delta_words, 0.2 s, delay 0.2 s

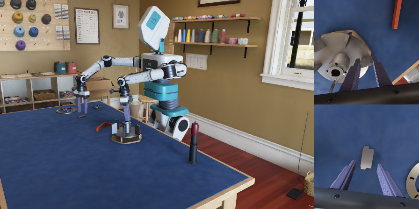R -572 579 1903, 0 100 -1, -85 0 52, 58. L -178 527 1572, 10 99 5, 5 -6 100, 33. Base. Camera 622, 1 26 97, 100 -3 0

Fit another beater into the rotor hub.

R right 0 L right 5 down 3 away 3 tipnear 3 tipleft 6 close 10 B500500500
